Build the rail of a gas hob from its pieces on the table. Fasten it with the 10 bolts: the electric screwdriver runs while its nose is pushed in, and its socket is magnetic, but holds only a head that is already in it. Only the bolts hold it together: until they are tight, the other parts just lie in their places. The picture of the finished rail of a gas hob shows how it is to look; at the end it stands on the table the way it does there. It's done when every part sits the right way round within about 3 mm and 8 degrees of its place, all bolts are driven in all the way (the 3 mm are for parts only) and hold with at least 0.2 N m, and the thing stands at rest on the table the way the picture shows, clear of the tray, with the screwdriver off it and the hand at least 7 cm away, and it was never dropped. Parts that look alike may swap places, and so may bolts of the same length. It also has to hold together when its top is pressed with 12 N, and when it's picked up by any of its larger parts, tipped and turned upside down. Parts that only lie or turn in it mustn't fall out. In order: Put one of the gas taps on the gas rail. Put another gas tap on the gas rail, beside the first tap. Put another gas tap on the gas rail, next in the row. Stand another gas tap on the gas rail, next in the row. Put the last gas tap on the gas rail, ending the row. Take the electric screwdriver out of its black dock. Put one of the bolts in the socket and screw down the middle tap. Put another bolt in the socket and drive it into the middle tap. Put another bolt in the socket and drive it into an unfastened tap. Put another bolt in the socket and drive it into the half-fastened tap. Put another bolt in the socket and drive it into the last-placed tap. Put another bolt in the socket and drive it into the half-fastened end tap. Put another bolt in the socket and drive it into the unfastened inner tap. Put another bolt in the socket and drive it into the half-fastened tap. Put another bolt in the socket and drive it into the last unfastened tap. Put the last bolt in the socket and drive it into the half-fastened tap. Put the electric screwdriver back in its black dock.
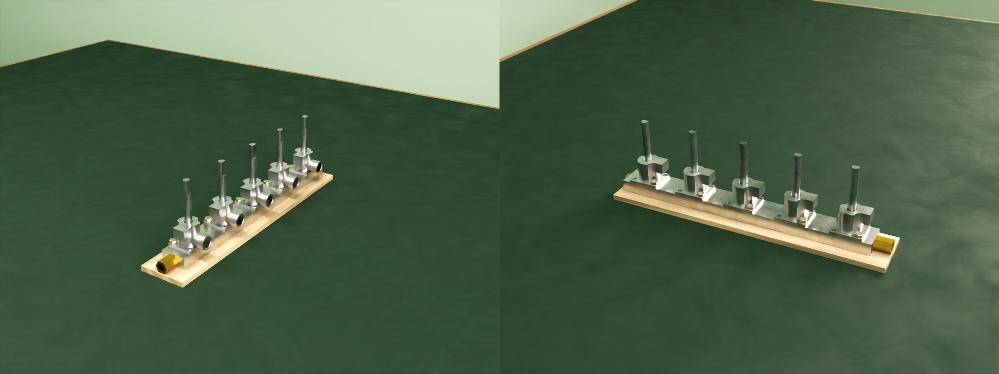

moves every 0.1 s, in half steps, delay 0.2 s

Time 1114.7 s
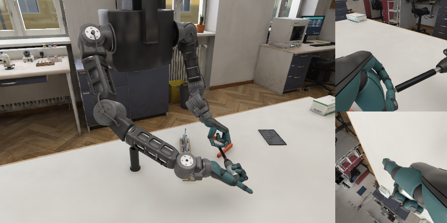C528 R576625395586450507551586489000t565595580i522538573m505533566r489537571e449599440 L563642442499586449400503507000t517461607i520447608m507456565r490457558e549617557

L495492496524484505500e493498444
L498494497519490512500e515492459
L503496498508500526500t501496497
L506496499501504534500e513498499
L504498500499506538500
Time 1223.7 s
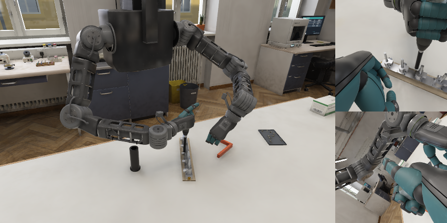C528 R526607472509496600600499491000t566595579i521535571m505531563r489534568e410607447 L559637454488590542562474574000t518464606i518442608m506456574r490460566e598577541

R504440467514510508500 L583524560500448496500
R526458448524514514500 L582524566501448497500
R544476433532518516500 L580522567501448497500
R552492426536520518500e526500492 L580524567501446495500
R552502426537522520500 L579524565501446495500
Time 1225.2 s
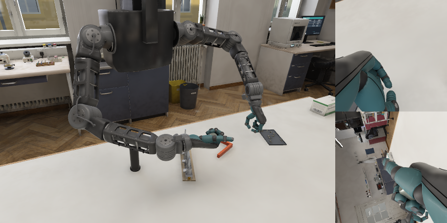C528 R558603421565444551574561472000t566595579i521535571m505531563r489534568e427604441 L622656503470595504429475565000t518464606i518442608m506456574r490460566e600552591

R550546434534520519500 L576522560504450479500
R545548435533520520500e550478483 L578524559505452476500
R542552441530518520500 L573524555505454476500
R536554447525516516500 L564520546506458478500
R527546463519512512500 L547514537506470483500
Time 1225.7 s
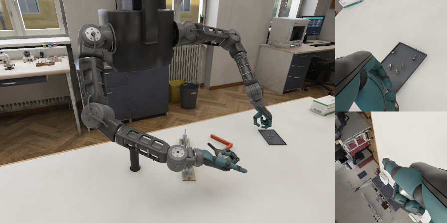C528 R571616402581445521558580483000t566595580i521535570m505531563r489534568e442600439 L643662520488599498404489525000t518464606i518442608m506456574r490460566e600553592

R520530479512508509500 L532508528505480488500
R510514490506504506500 L515504514
R504504495 L504502502501498497500
hold
R500500500501500502500
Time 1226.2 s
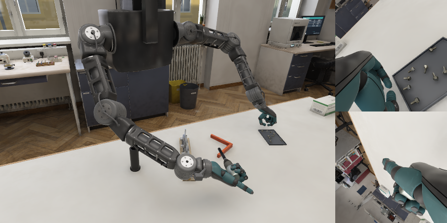C528 R576625394586450508551585489000t566595580i521535570m505531563r489534568e450598440 L653664527500600500400500505000t518464606i518442608m506456574r490460566e599557591

hold
hold
R502498499503500501500
hold
R502498499501500502500
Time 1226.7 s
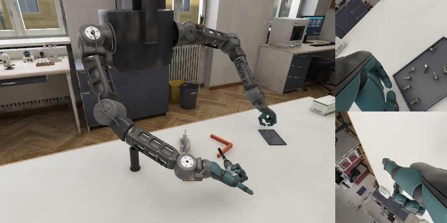C528 R576625394586450507551586489000t566595580i521535570m505531563r489534568e450598439 L653665527500600500400500505000t518464606i518442608m506456574r490460566e599557591

hold
hold
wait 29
L499500498e504496495
L499504491500502500500
L501508481500504500500
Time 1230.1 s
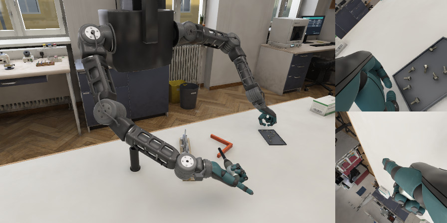C528 R576625394586450507550586489000t566595580i521535570m505531563r489534568e450598439 L653665527500600501400500505000t518464606i518442608m506456574r490460566e600556591

L499516475500506500500
L498520473500506500500
L499520482
L500520493
L502516499
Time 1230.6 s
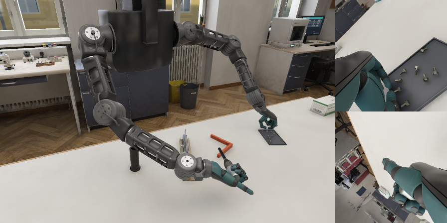C528 R576625394586450507550586489000t566595580i521535570m505531563r489534568e449598439 L653668522500600501400500509000t518464606i518442608m506456574r490460566e600562587

L500510500
hold
Li500499501
Lt500498500i500501501
Lt500495500i500504501
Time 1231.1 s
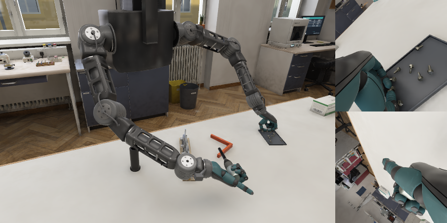C528 R577625394586450507550586489000t566595580i521535570m505531563r489534568e449598439 L653671522500600501400500509000t518464606i519442607m506456574r490460566e599563587

hold
L497504499i500504501
Lt500497500i501504500
Lt501497498i501504498r500500499
Lt501490494i502509494m500500497r500500497
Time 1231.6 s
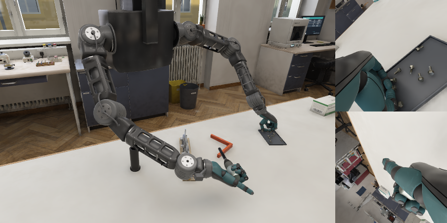C528 R577625394586450507550586489000t566595580i521535570m505531563r489534568e449598439 L654670522500600500400500509000t517460606i519446608m506456574r490460566e599563587

Lt502484488i503515489
Lt502483488m500500497r500500497
L497504499t502484489i502516489m500500497r500500497
L498500501t502489494i502512493m500500497r500500497
L497496499t502493497i501508496m500500497r500500497
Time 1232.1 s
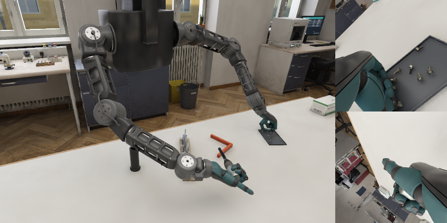C528 R577625394586450507550586489000t566595580i521535570m505531563r489534568e449598439 L653671521500600500400500509000t517459604i519446607m506456570r490460562e599563587

L499488498t502495498i501506497m500500497r500499497
L500480500t502496498i501505497m500500497
L501470502t501497499i501504498m500500497r500499498
L501466502t501498499i500503498m500500497r500499498
L503474501m500499498
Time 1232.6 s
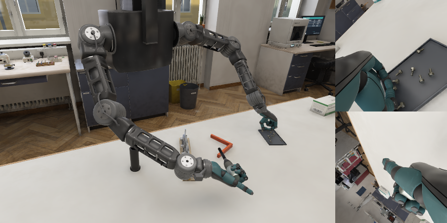C528 R576625394586450507550586489000t566595580i521535570m505531563r489534568e449598439 L653665522500600501400500509000t518459606i519446608m506456565r490459558e600560588

Lr500499500
Lt500499499i500502499m500500501
Lm500500502r500500501
Lr500500502
L500498500m500500502
